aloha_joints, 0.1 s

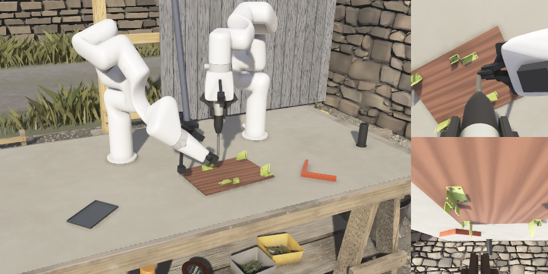R joints -57 21 74 143 67 35 45, 430 -85 108, 1 81 -59, -100 1 0, 2. L joints 56 12 -11 94 2 75 22, 429 -60 282, 0 0 -100, -39 -92 0, 34. Camera 1772 -748 765, -84 40 -36, 43 91 1
[0.977, 0.203, -0.184, 1.639, 0.037, 1.300, 0.391, 0.39, -0.997, 0.370, 1.289, 2.502, 1.170, 0.609, 0.788, 0.02]

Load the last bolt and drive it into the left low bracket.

[0.977, 0.202, -0.184, 1.642, 0.037, 1.297, 0.391, 0.22, -1.002, 0.369, 1.291, 2.502, 1.171, 0.613, 0.787, 0.00]
